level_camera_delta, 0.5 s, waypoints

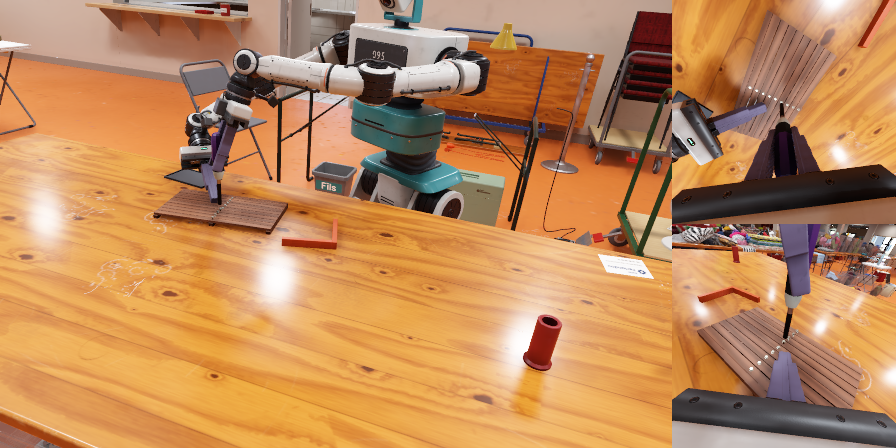R -293 538 1213, 35 53 -77, -91 -1 -42, 0. L -272 424 1162, -31 94 -15, 43 0 -90, 27. Base. Camera 570, 3 44 90, 100 -7 0

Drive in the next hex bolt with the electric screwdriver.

R501503501501500500501 L502509500500500500473 B500500500
